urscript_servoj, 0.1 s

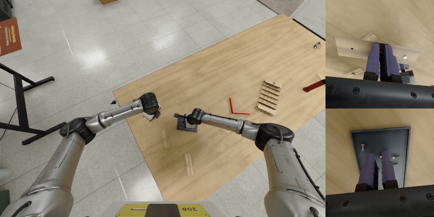R joints 48 38 -95 91 60 -50 -28, 422 -157 801, 1 24 -97, 100 -4 0, 10. L joints 47 24 -71 105 52 -98 -54, 429 58 962, -1 -1 -100, 82 -58 0, 7. Torso joints 488. Base. Head 0 69. Camera 216 0 1612, 37 0 -93, 0 -100 0
servoj([0.8457, 0.6640, -1.6563, 1.5915, 1.0557, -0.8691, -0.4820]) # right
rq_move(227) # right
servoj([0.8130, 0.4186, -1.2410, 1.8349, 0.9048, -1.7031, -0.9357]) # left
rq_move(237) # left
set_torso([0.488])
set_base([0.000, 0.000, 0.0000])
set_head([0.0001, 1.1958])

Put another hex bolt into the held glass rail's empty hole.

servoj([0.8433, 0.6529, -1.6583, 1.5797, 1.0563, -0.8666, -0.4905]) # right
rq_move(255) # left
set_base([0.000, 0.000, -0.0002])
